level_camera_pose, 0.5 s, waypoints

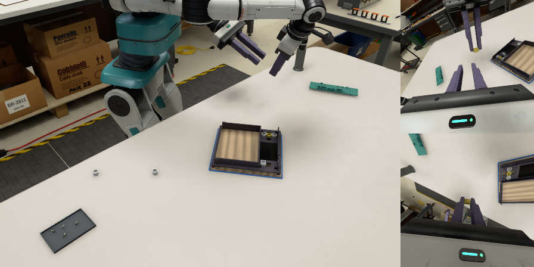R 243 521 1025, -19 89 40, -55 24 -80, 18. L 200 521 1113, 74 47 -48, -63 24 -73, 27. Base. Camera 718, -1 61 79, 100 1 0
R561630506481589540445524420018 L550630528574547452437524427027 B500500500

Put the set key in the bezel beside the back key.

R554652461495600508475506403009 L548629529574547452437525426027
